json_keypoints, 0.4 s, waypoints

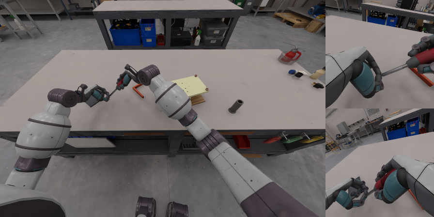R 690 346 136, -27 72 -63, 95 31 -6, 23, tips 19 35 153, 33 78 155, 8 78 154. L 653 436 52, 28 -55 -79, -85 -53 7, 0, tips 24 -50 133, 28 -65 135, 9 -54 85. Base. Head 8 54. Camera 216 10 599, 58 8 -81, 14 -99 0
{"right": {"points": [722.2, 258.7, 212.5, 669.3, 339.0, 137.6, 709.9, 352.0, 135.1], "thumb": [19.0, 35.1, 152.8], "index": [33.4, 77.9, 154.6], "middle": [8.4, 78.4, 153.8]}, "left": {"points": [619.5, 501.2, 146.5, 644.2, 430.5, 52.3, 661.2, 441.0, 50.9], "thumb": [24.3, -49.6, 132.9], "index": [27.8, -65.3, 135.2], "middle": [8.6, -54.2, 84.7]}, "base": [0.0, 0.0, 0.000], "head": [0.140, 0.942]}

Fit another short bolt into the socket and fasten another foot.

{"right": {"points": [721.4, 259.2, 213.3, 675.7, 342.0, 138.1, 701.8, 350.3, 136.5], "thumb": [24.5, 61.7, 144.5], "index": [31.2, 63.3, 149.9], "middle": [8.4, 68.5, 149.8]}, "left": {"points": [618.6, 501.2, 150.1, 643.3, 430.6, 55.8, 660.4, 441.2, 54.4], "thumb": [25.4, -52.5, 131.2], "index": [28.2, -62.2, 133.6], "middle": [8.5, -54.3, 84.9]}, "base": [0.1, 0.0, 0.000], "head": [0.138, 0.942]}
